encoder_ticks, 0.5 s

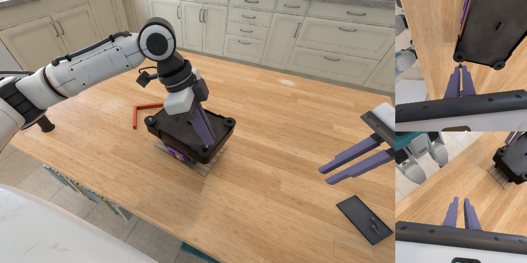R joints 68 37 -57 80 103 -100 98, 465 -142 181, -30 48 -83, 83 56 3, 16. L joints 65 50 -56 112 88 -87 -19, 447 143 186, 8 -38 -92, 97 24 -1, 7. Torso joints 348. Base. Head 25 47. Camera 142 33 557, 62 29 -73, 42 -91 0
2818,2474,1401,2961,3225,905,3164,16,2787,2612,1408,3318,3052,1056,1831,7,348,0,0,2048,2331,2583

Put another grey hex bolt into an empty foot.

2867,2468,1324,2908,3146,851,2788,16,2779,2618,1401,3326,3036,1061,1829,0,348,0,0,2048,2331,2583
